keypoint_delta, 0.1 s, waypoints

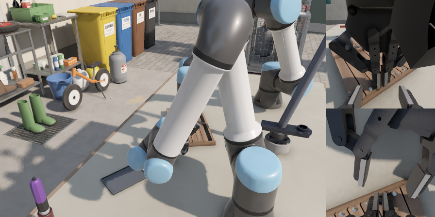R 80 643 958, -1 100 -1, -94 -1 33, 5. L 53 643 917, 51 34 79, 84 0 -54, 54. Camera 1454, -1 47 88, 100 2 0

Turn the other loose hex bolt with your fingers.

R504521501497500505505500501 L500500500500500500500500500
